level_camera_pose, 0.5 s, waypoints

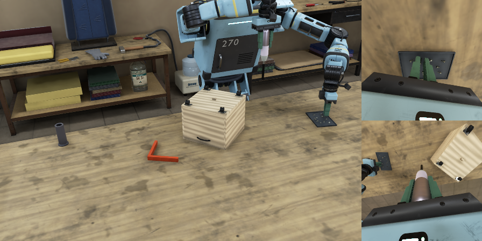R 339 456 1502, 0 100 0, -95 0 -31, 32. L 680 833 1576, -1 100 0, -14 -1 -99, 10. Base. Camera 1622, -2 47 88, 100 5 0
R585614626500600500405500469032 L670708644499600500486499401010 B500500500

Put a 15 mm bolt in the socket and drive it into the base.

R585614626500600500405500469000 L669712644
